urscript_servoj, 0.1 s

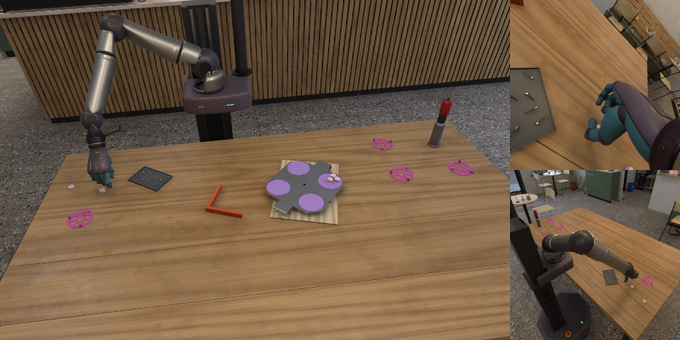R joints 88 62 41 93 0 23 -75, 407 -380 46, -2 1 -100, 99 12 -2, 17, tips 17 25 106, 17 69 108, 7 44 74, -10 40 66, -22 39 59. Torso joints 680. Base. Camera 1453 87 877, -78 5 -62, 10 99 -4
servoj([1.5357, 1.0817, 0.7070, 1.6226, -0.0059, 0.4025, -1.3131])
rq_move(210)
set_thumb([0.017, 0.025, 0.106])
set_index([0.017, 0.069, 0.108])
set_middle([0.007, 0.044, 0.074])
set_ring([-0.010, 0.040, 0.066])
set_little([-0.022, 0.039, 0.059])
set_torso([0.680])
set_base([0.000, 0.000, 0.0000])

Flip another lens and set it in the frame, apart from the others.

servoj([1.5696, 1.1378, 0.7221, 1.5010, -0.0168, 0.4809, -1.3589])
set_thumb([0.017, 0.024, 0.106])
set_middle([0.007, 0.044, 0.075])
set_ring([-0.010, 0.040, 0.065])
set_little([-0.022, 0.039, 0.058])
